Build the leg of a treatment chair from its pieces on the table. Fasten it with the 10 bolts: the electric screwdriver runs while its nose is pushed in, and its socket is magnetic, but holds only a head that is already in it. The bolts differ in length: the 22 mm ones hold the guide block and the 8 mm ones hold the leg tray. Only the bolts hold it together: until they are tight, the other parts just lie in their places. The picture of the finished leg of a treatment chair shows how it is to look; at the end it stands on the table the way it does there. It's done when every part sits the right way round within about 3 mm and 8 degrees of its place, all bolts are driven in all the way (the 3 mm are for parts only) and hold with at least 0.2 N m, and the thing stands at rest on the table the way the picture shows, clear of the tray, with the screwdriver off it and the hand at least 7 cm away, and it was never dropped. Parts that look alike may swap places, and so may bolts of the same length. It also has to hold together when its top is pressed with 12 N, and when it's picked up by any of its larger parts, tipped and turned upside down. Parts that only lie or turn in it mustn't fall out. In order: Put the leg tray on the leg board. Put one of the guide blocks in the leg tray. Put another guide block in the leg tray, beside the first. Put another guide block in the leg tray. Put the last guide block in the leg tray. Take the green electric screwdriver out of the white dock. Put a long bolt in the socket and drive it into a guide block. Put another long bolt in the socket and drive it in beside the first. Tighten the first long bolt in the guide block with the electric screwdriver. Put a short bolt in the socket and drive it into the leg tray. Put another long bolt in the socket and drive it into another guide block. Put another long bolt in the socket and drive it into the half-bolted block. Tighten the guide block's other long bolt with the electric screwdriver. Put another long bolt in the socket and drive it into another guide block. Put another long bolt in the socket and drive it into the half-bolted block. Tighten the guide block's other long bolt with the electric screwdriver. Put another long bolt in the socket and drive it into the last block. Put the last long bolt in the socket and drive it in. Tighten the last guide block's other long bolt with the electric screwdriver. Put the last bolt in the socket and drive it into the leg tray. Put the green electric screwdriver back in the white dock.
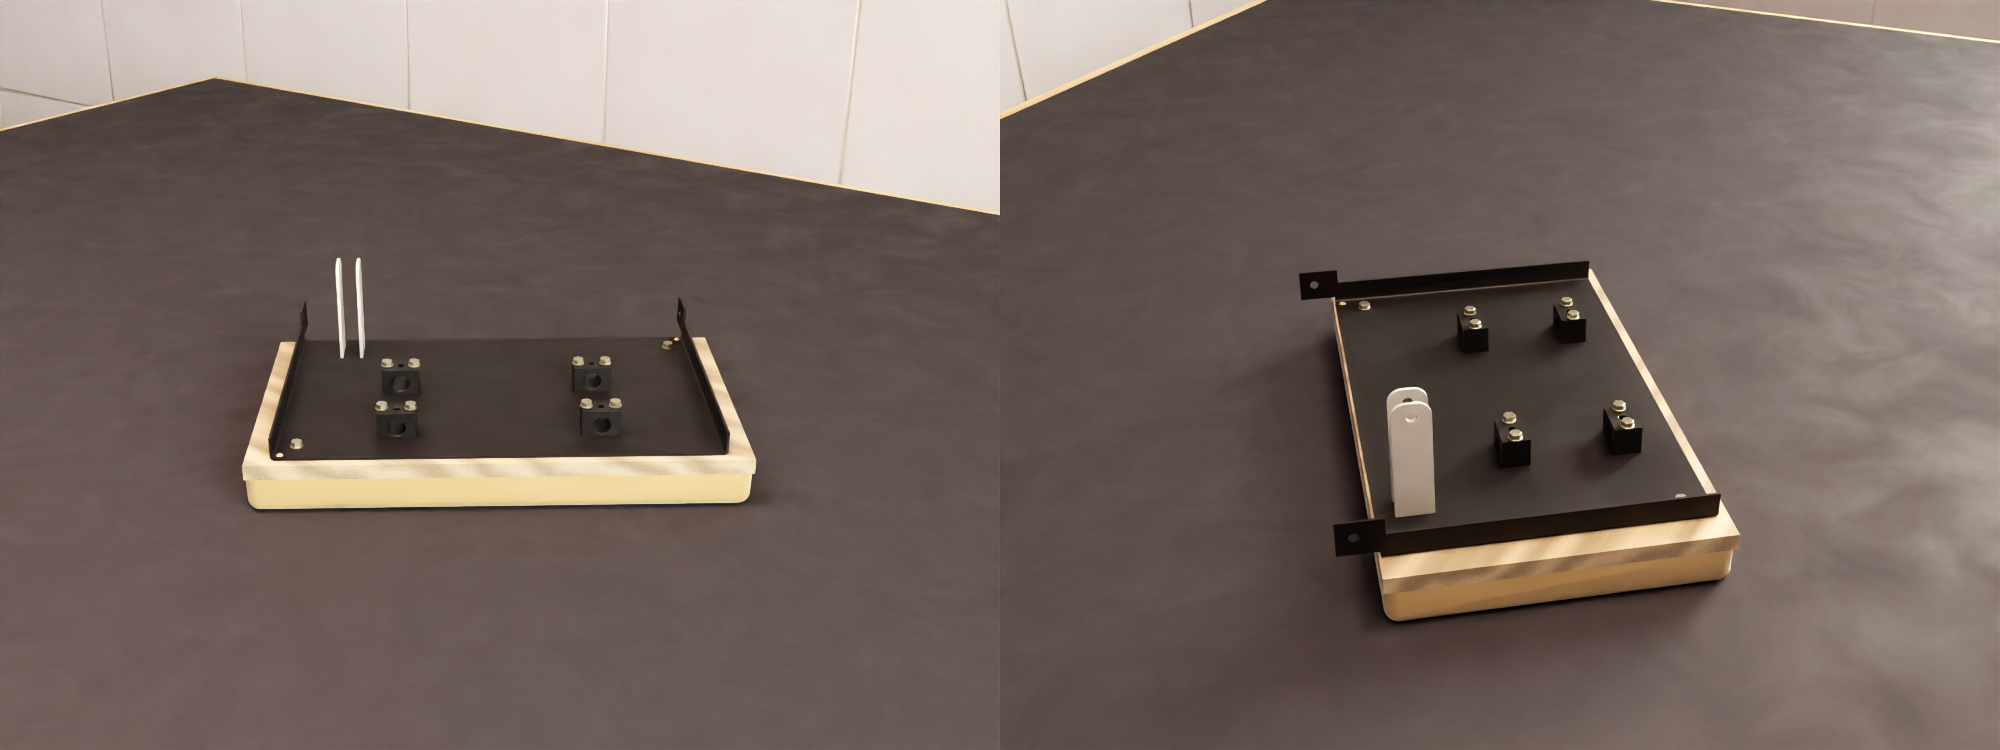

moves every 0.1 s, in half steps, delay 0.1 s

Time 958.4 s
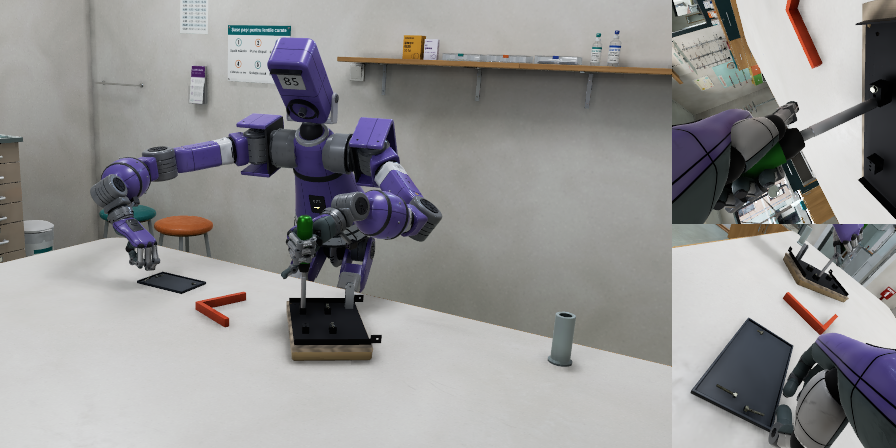C513 R382633659500600500584500446003t517533606i518560608m506543574r490540566e372576740 L488602585504534406599489500000t565405579i521469572m505472560r489475554e559595681

L500494500
L500494498
hold
L502494500
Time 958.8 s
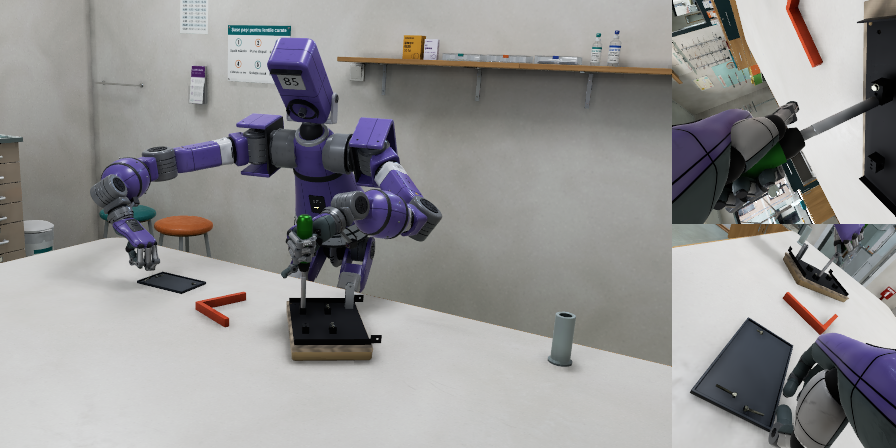C513 R382633659500600500584500446003t517533606i518560608m506543574r490540566e372576740 L488602585504534406599489500000t566405579i521469572m505472560r490475554e559595681

L502494502
hold
L498494502
L498494502
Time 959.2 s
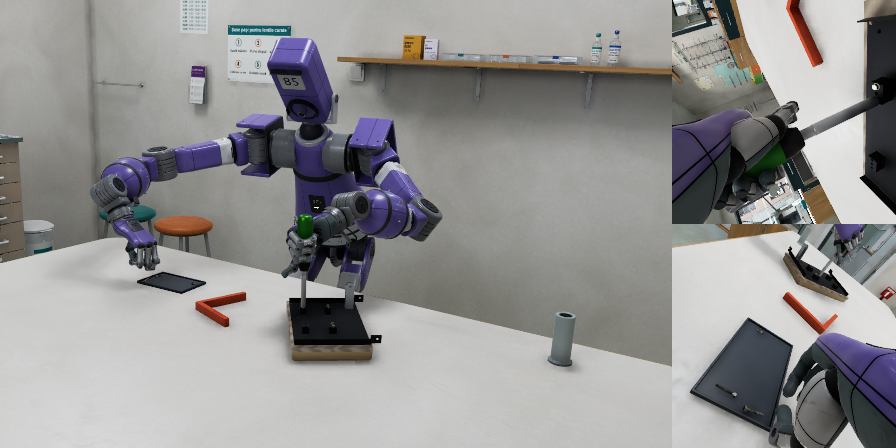C513 R382633659500600500584500446003t517533606i518560608m506543574r490540566e372576740 L488601585504533406599489500000t566405579i521469572m505472560r490475554e559595681

L498498500
L500496498
hold
hold
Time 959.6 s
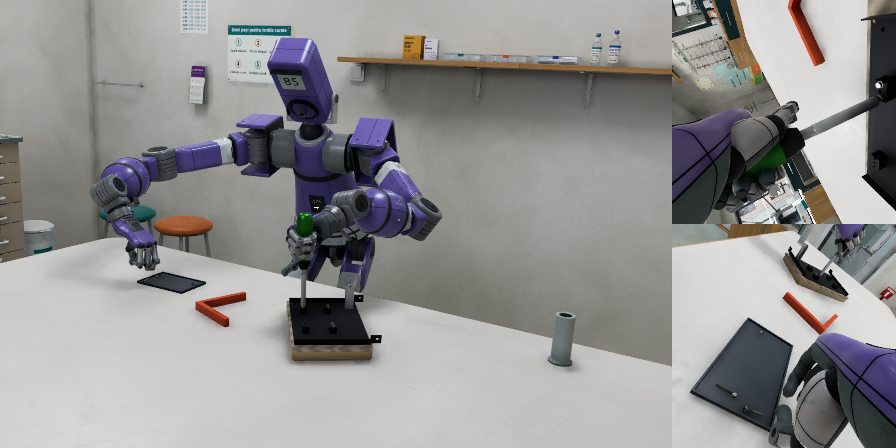C513 R382633659500600500584500446003t517533606i518560608m506543574r490540566e372576740 L488600584504534406599489500000t566405579i521469572m505472560r490475554e559595681

L500498502
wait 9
L500496502
L499494504
L500492510
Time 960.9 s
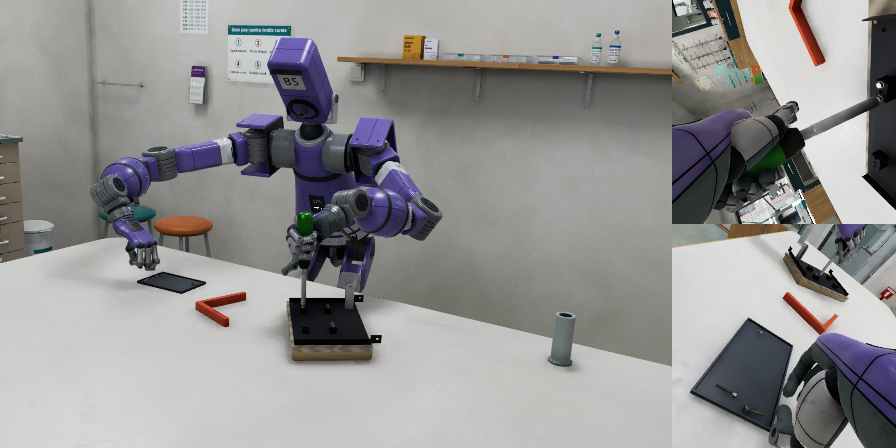C513 R382633659500600500584500446003t517533606i518560608m506543574r490540566e372576740 L488600585504534406599489500000t566405579i521469572m505472560r490475554e559595681

L499492518
L499496520
L498500514
L499502508
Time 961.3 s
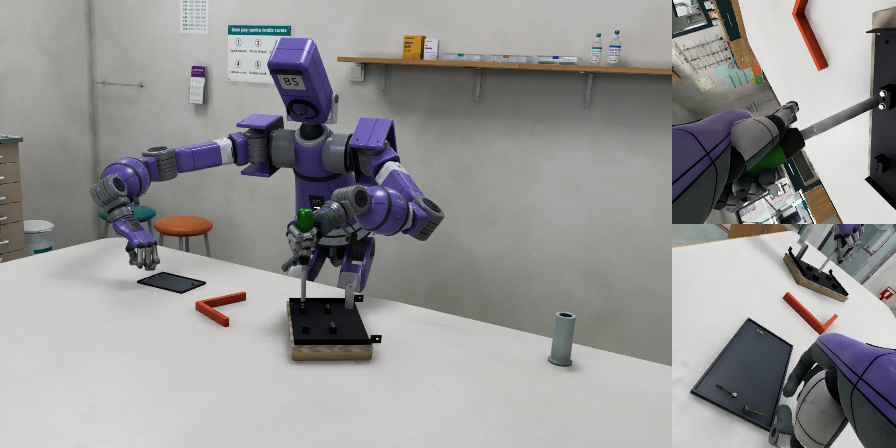C513 R382633659500600500584500446003t517533606i518560608m506543574r490540566e372576740 L488599588504534406599489500000t566405579i521469572m505472560r490475554e561595682

hold
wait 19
L500500500
L500504500
L498508502
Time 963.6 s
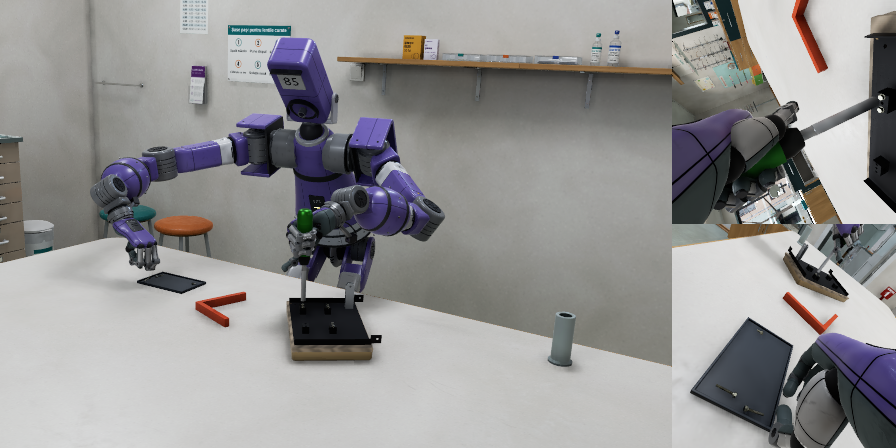C513 R382633659500600500584500446003t517533606i518560608m506543574r490540566e372576740 L488599588504534406599489500000t566405579i521469572m505472560r490475554e561596682

L498508502
L498506502
L500506500
hold
